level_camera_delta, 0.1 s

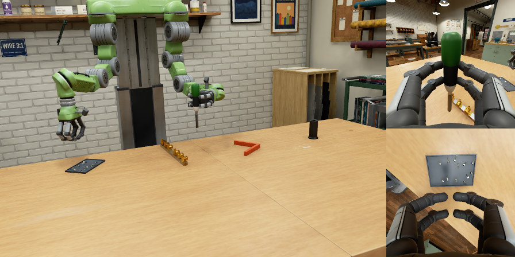R -516 371 1341, 0 100 0, -30 0 -95, 8, tips 19 -12 130, 18 12 130, -18 12 130, -18 -12 130. L 3 242 1415, -40 0 -92, -92 0 40, 22, tips 19 19 145, 18 -19 145, -18 -19 145, -18 19 145. Base. Camera 1242, -1 25 97, 100 5 0

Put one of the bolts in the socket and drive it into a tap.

R500501500500500500501t500500500i500500500m500500500r500500500 L462502483500508500486t500470483i501544471m501544471r501456473 B500500500
